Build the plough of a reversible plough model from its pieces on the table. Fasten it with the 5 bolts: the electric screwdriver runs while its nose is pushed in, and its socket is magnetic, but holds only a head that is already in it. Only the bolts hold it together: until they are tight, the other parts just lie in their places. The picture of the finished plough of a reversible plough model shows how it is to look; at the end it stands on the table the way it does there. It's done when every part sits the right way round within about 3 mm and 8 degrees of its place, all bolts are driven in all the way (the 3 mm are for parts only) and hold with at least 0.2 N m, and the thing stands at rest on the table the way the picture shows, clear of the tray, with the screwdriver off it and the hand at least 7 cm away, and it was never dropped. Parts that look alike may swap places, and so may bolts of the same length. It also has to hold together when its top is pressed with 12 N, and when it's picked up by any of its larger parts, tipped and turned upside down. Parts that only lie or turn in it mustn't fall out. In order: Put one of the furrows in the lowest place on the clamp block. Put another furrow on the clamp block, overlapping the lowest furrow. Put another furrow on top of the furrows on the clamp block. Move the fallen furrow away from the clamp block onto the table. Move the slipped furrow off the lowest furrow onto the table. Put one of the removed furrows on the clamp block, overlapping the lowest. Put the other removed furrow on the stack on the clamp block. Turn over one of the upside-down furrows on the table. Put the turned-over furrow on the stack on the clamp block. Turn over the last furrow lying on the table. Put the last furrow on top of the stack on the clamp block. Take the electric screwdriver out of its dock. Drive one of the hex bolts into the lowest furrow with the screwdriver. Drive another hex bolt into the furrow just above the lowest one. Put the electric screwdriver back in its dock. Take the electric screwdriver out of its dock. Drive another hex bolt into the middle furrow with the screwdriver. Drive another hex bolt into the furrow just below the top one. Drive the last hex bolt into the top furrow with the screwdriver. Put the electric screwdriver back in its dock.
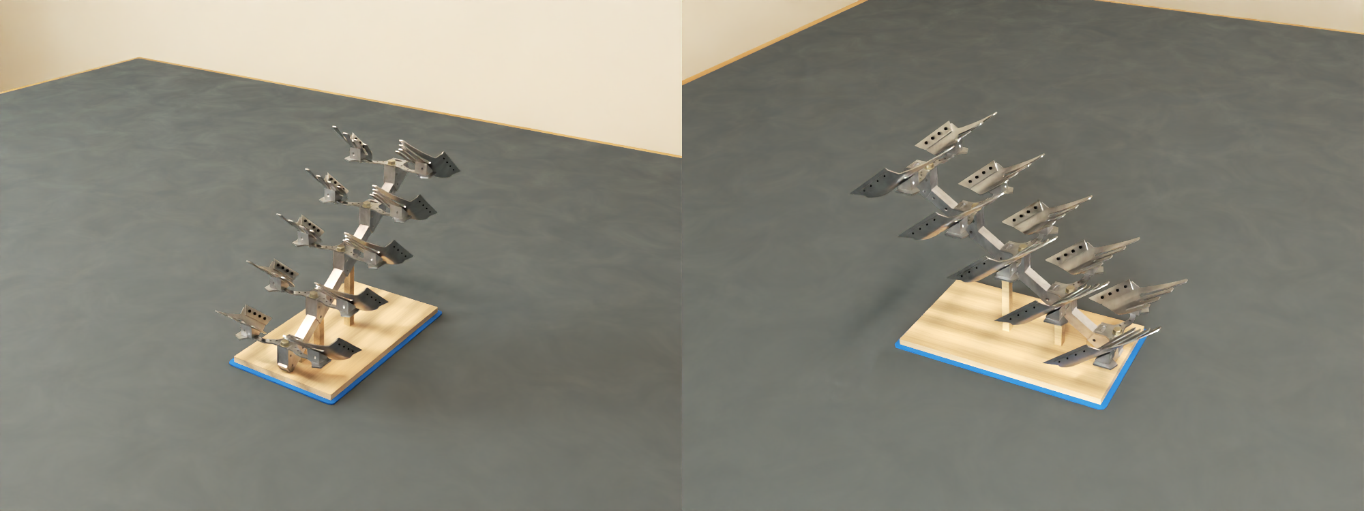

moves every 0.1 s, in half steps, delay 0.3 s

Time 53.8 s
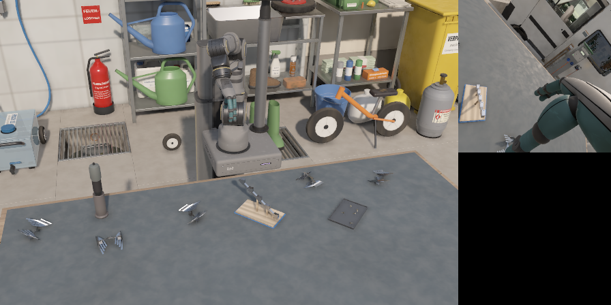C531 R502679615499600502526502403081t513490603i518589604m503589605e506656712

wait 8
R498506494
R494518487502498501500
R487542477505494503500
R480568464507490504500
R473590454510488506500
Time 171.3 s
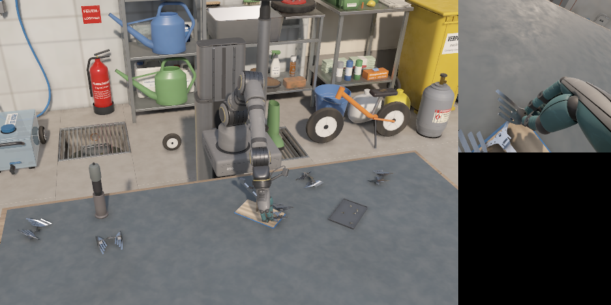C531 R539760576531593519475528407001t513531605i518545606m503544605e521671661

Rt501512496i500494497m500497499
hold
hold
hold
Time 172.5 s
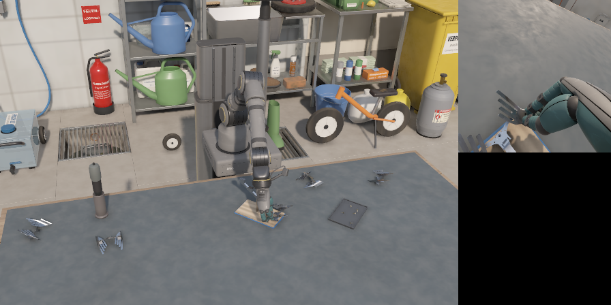C531 R539760576531593519475528407000t513532604i518542605m503543604e521671661

R498490499512506520500
R499492498509504518500i499496498
R499494498508502512500t502512497i499496498
Ri499496498
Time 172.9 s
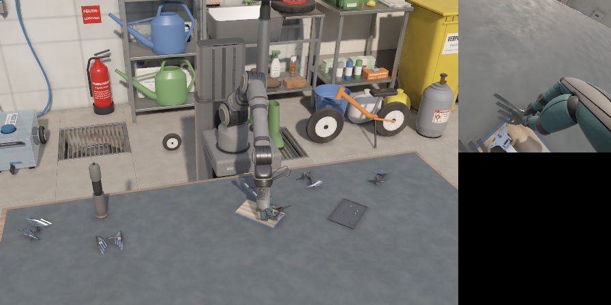C531 R538759576527594521469529410000t512531604i518541605m503544604e524671662

Rt503512496
hold
hold
hold
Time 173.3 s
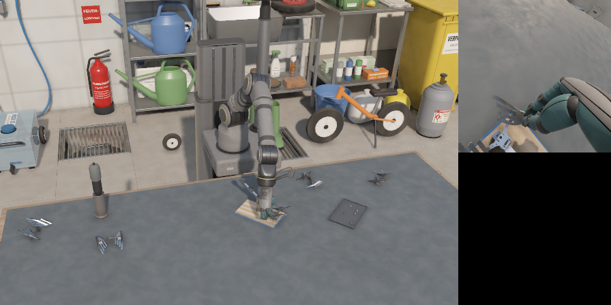C531 R538758576521595524465531411000t512531605i518541605m503544604e527673661

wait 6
Ri500496498
hold
hold
Ri499497498
hold
hold
hold
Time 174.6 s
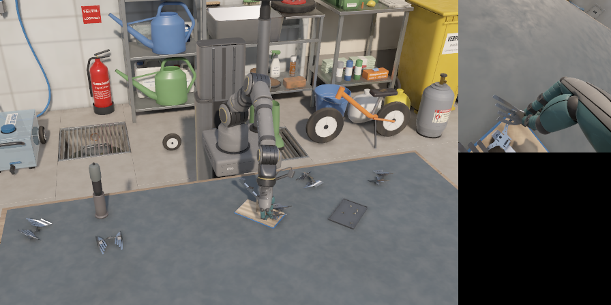C531 R538758576521595525465531411000t512531605i518541605m503544604e527673661

hold
hold
hold
hold
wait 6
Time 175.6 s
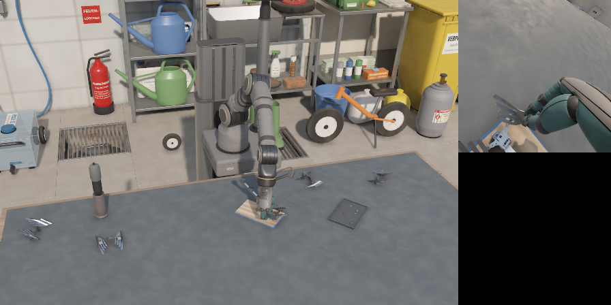C531 R538758576521595525465531411000t512531605i517541605m503544604e527673661

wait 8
Rt503513495
hold
hold
Rt503512496i500496498
hold
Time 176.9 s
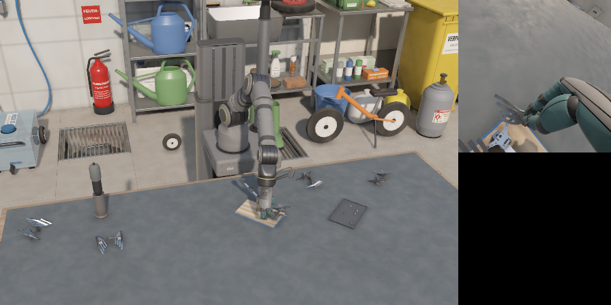C531 R538758576521595525465531411000t512532604i517542605m503544604e527673661

hold
hold
hold
hold
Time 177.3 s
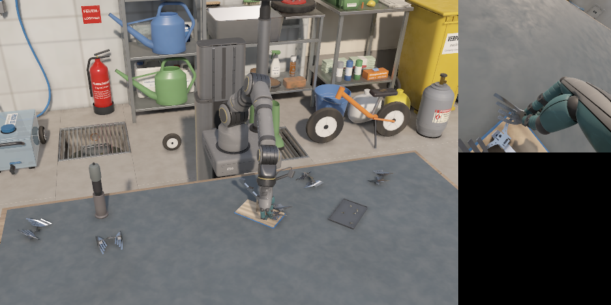C531 R538758576521595525465531411000t513531604i518542605m503544604e527673661

hold
Ri499497498
hold
hold
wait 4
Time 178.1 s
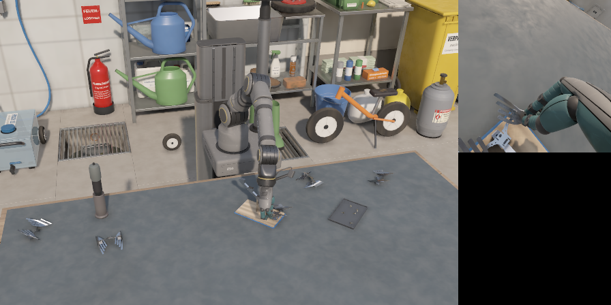C531 R538758576521595525465531411000t513531604i517542605m503544604e527673661

hold
hold
hold
Ri500497498
hold
Rt502513495
hold
hold
Rt502512496
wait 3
